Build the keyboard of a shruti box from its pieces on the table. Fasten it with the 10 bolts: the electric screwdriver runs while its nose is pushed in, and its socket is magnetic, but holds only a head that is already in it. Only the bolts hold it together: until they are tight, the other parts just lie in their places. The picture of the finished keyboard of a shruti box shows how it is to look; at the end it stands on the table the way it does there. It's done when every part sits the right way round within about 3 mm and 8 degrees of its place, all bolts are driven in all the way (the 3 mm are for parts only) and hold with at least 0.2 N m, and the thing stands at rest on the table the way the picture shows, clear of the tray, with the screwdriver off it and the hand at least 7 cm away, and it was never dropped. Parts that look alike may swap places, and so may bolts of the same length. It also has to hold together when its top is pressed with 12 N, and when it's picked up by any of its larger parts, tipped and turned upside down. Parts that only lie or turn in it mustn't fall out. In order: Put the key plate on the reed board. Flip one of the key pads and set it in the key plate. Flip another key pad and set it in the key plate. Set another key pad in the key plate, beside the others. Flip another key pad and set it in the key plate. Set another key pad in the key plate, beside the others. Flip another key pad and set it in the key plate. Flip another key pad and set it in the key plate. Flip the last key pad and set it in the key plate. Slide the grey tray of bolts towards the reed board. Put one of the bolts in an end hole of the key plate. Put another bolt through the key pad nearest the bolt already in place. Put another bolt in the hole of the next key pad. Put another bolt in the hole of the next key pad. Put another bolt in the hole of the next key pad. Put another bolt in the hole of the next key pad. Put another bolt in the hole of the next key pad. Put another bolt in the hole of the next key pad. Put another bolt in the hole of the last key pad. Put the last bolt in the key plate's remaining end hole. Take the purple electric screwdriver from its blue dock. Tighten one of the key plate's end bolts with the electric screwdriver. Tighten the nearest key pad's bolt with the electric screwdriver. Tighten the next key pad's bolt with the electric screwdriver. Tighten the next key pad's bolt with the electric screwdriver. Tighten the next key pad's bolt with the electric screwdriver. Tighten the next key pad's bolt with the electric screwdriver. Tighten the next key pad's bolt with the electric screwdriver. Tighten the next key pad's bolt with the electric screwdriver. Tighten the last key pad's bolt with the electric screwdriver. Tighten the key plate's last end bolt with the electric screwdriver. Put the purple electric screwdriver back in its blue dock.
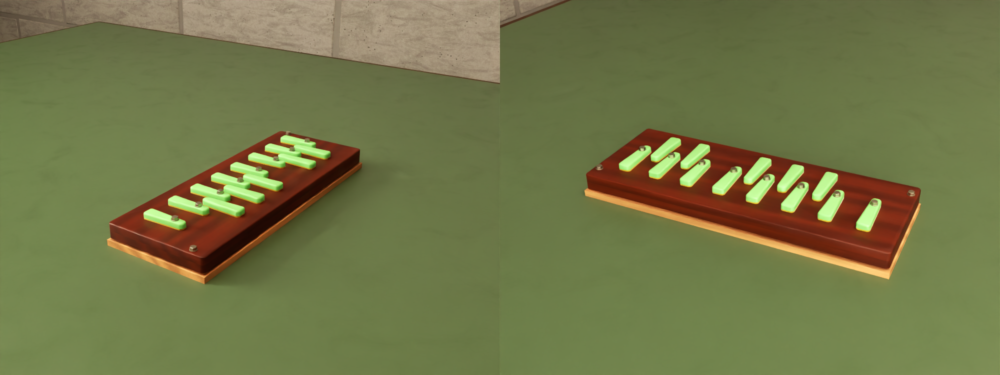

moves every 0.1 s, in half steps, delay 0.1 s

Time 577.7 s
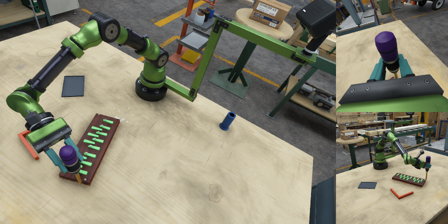C548 R458632308568541439433500425037e465574396

hold
R500498500
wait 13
R502498502
R504500506
R508500510
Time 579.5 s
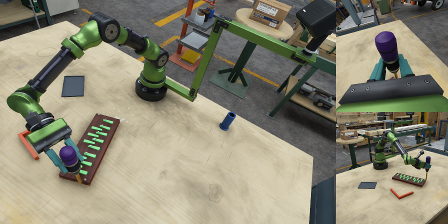C548 R458632309568541439433500425037e465574396

R513500513
R511500512
R506502508
hold
R500502500
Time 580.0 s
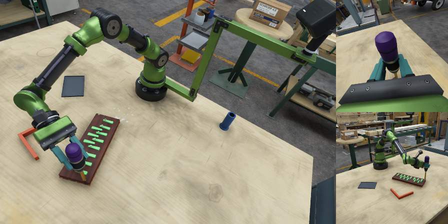C548 R461633311568541439433500425037e466572398

hold
hold
hold
hold
hold
